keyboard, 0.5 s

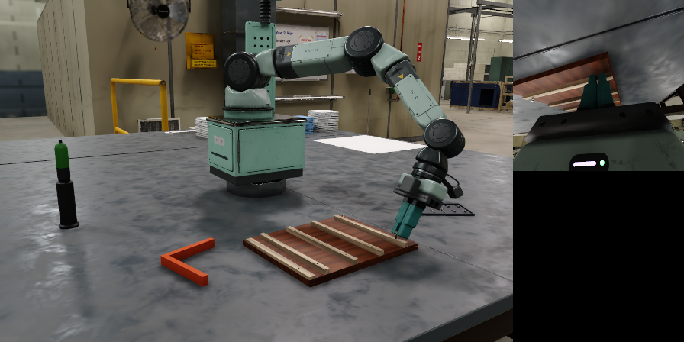R 318 333 865, -42 88 -21, 43 -1 -90, 6. Camera 371, 0 22 97, 100 0 0

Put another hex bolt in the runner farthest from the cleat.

> f3 x6
